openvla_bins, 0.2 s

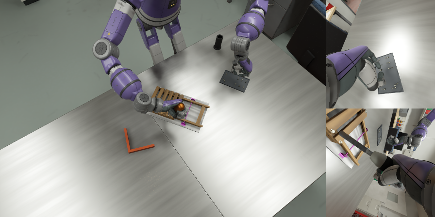R 107 48 1036, 68 73 9, 65 -66 37, 0, tips 35 63 103, 20 37 70, 5 36 69, -9 32 63. L 397 -182 1228, -27 35 90, -94 -29 -17, 4, tips 18 -33 107, 18 -61 108, 6 -43 74, -10 -40 66. Base. Camera 1100, -3 -45 -89

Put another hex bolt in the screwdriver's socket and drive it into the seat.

128 128 128 128 128 128 0 128 129 128 128 128 128 128 128 128 128 128 128 140 119 142 118 149 90 11 128 128 128 128 128 128 128 128 128 128 128 128 128 128 128
